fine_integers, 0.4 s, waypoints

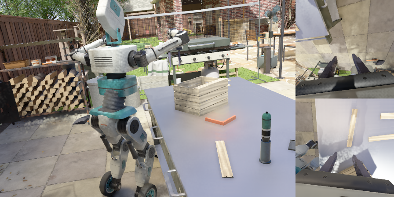R 503 -234 1030, 0 0 -100, 57 -82 0, 62. L 490 374 1058, 49 9 -87, -58 78 -25, 62. Base. Camera -1272 -1206 1380, 78 56 -29, 56 -82 -11
50293,-23408,102990,-29959,-9369,-10,6241,48953,37370,105788,-8948,24699,-1218,6231,0,0,0

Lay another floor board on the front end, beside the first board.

55942,-23261,89101,-29952,-9378,-11,6241,48979,37363,105772,-8948,24703,-1216,6231,2,-3,2
